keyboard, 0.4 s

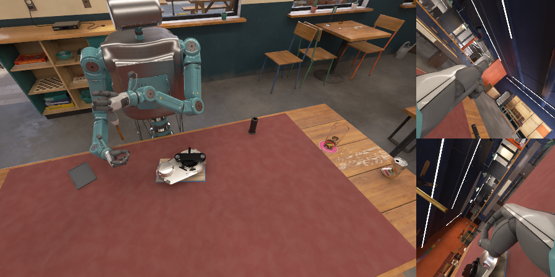R -361 705 584, 97 -20 12, 11 -2 -99, 0, tips 19 41 106, 19 52 108, 7 45 63. L -426 399 581, -97 -15 -20, -22 13 97, 0, tips 66 -94 80, 21 -41 75, 5 -42 75. Base. Camera 850, 0 71 70, 100 -1 0

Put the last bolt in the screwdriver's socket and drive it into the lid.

R> f1 w1 i1 q11 l2 thumb 0 0 1 L> a2 f42 w3 k1 e4
